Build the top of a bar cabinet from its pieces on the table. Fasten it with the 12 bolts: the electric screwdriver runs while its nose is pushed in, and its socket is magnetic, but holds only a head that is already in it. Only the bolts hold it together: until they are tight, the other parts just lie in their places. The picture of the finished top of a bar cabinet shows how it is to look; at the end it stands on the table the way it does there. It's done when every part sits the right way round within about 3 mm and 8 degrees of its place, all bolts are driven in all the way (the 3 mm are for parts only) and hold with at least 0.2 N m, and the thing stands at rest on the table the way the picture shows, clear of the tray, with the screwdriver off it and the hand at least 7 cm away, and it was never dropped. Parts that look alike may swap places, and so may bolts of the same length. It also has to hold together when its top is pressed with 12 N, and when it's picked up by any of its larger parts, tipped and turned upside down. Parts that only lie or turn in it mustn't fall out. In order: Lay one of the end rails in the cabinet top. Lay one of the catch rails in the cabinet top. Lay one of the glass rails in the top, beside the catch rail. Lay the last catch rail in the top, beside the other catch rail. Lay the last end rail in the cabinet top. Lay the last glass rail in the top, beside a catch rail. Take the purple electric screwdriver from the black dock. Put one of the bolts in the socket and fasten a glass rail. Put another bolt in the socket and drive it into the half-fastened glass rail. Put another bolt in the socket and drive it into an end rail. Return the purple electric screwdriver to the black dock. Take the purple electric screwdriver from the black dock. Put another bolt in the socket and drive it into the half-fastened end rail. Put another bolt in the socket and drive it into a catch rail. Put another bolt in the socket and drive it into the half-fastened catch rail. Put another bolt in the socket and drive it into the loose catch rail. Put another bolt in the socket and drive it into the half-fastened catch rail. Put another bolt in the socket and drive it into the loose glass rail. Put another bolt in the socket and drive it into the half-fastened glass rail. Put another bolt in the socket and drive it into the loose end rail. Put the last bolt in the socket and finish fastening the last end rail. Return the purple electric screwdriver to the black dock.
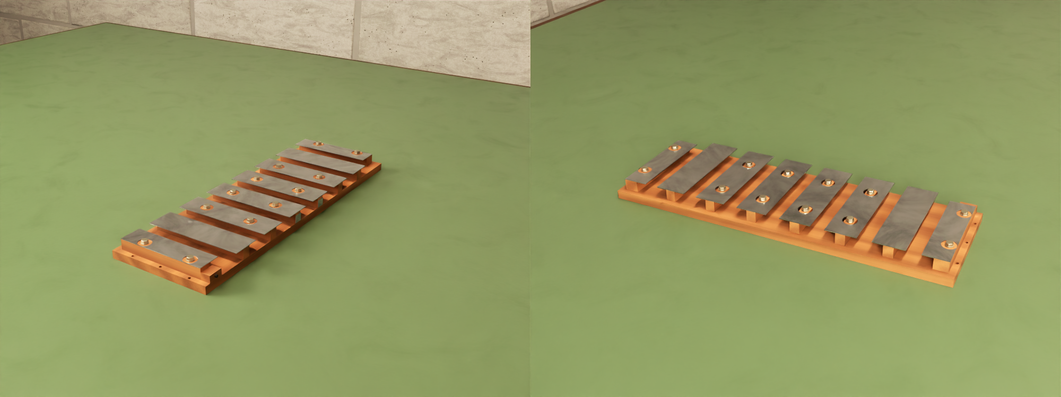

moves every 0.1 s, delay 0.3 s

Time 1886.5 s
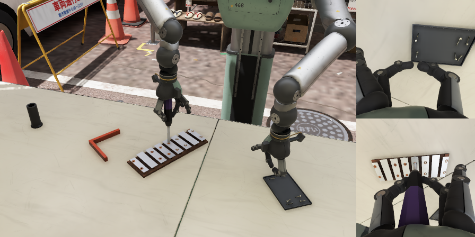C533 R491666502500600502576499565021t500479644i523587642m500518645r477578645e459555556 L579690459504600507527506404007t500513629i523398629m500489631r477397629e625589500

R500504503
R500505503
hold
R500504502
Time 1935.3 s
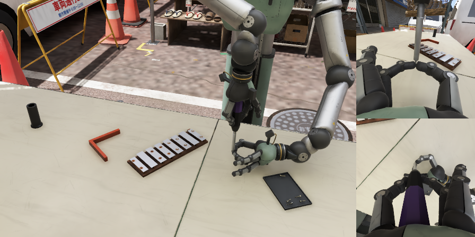C533 R547650474501600502579498561022t500478644i523587642m500518645r477578645e507555532 L546684474400500498498500600001t500510629i523415642m500492631r477415641e651641534

Li500493495r500495496
R499498502 L501499502r500496496
R495496502e501496501 L504499501i500498498r500496496
R490494502 L510499500500500497500r500496497
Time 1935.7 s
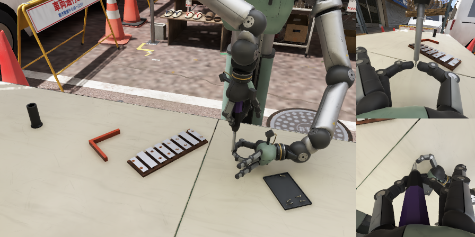C533 R547650474501600502579498561022t500478644i523587642m500518645r477578645e507555532 L546684474400500498498500600006t500512629i523399631m500489631r477402633e651641534

R481494503 L519499499499500490500i500498498r500498498e521492499
R473495505 L527498497497500482500i500497497r500496496
R464496508500499500500 L535497494496501470500r500498498
R458498511 L539497492496503460500
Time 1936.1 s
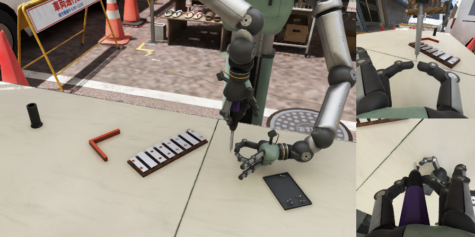C533 R544649474501600502579498561022t500478644i523587642m500518645r477578645e506553533 L550684473400504498498500600006t500512629i523400631m500489631r477400631e653641534

R453500513500498500500 L542497489496504453500
R452504514 L541499488496504449500
R452506515500499501500 L540501487496505448500
R452507516500498501500 L538502487497506450500e457458453
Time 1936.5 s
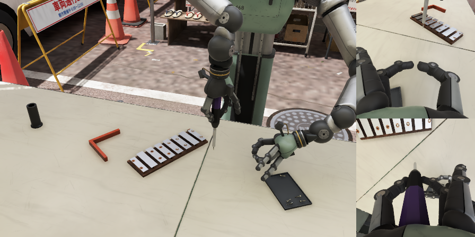C533 R525648477501600502578498563022t500478644i523587642m500518645r477578645e489551538 L569685470419559500503505600006t500512629i523400631m500489631r477398629e671627528

R454507515 L530503489498505459500e452461459
R457508514500499500500 L522504491499504469500e456467470
R465509512500499500500 L514505496499503481500
R474511511500499501500 L507504499500501490500e481489491
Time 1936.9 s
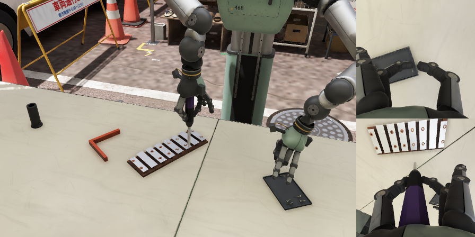C533 R506652482500600502577499564022t500478644i523587642m500518645r477578645e478551543 L584687465469595501512503599006t500512629i523400631m500489631r477398629e663614514

R485511508e494505503
R492509505 L501500500
R498505502
R500503502 L500500502
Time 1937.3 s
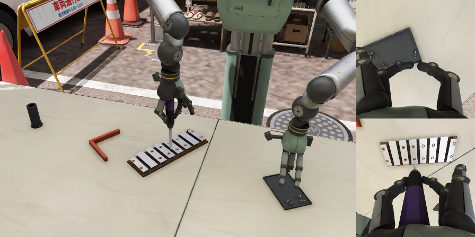C533 R491658487500600502576499565022t500478644i523587642m500518645r477578645e468553549 L590690463494600501515500599006t500512629i523400631m500489631r477398629e651604506

hold
R501500502
hold
hold
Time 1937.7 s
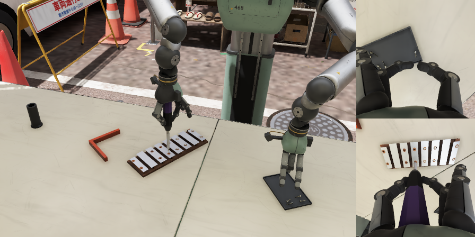C533 R491660487500600502576499565022t500478644i523587642m500518645r477578645e468554549 L590690463494600501515499599006t500512629i523400631m500489631r477398629e651604506

hold
hold
hold
hold
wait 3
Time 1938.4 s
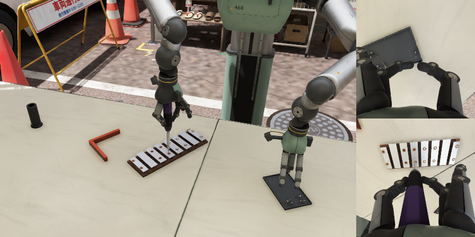C533 R491660487500600502576499565022t500478644i523587642m500518645r477578645e468554549 L590690463494600501515499599006t500512629i523400631m500489631r477398629e651604505

hold
hold
Rm500466481
hold
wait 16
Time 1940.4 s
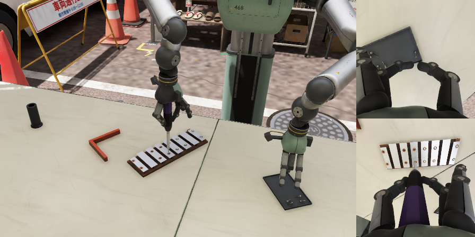C533 R491660487500600502576499565022t500478644i523587642m500518645r477578645e468554549 L590690463494600501515499599006t500512629i523400631m500489631r477398629e651604505

hold
hold
hold
hold
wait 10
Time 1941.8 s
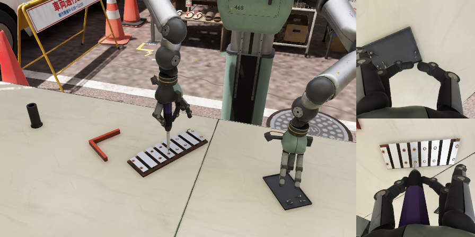C533 R491660487500600502576499565022t500478644i523587642m500518645r477578645e468554549 L590690463494600501515499599006t500512629i523400631m500489631r477398629e651604505

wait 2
R501499501
R501500501
R501500501
R501500501
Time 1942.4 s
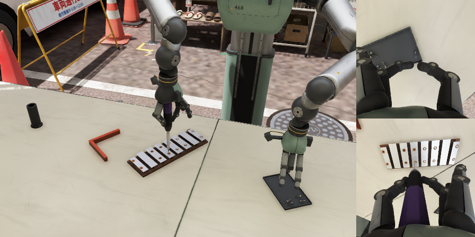C533 R491660487500600502576499565022t500478644i523587642m500518645r477578645e468554549 L590690463494600502515499599006t500512629i523400631m500489631r477398629e651604505

R500500501
R500500502
R500500502
R500501501
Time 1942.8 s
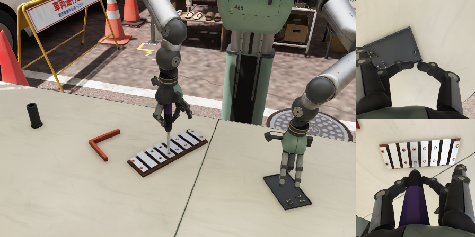C533 R491661487500600502576499565022t500478644i523587642m500518645r477578645e468555549 L590690463494600501515499599006t500512629i523400631m500489631r477398629e651604505

R500501501
R501501501
R501498502
hold
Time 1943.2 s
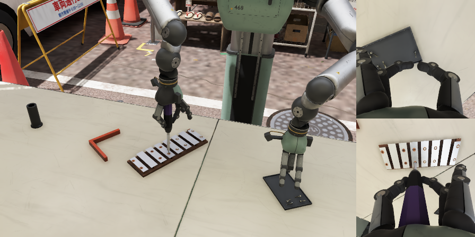C533 R491662487500600502576499565022t500478644i523587642m500518645r477578645e468556549 L590690463494600501515499599006t500512629i523400631m500489631r477398629e651604505

hold
hold
R500498501
hold
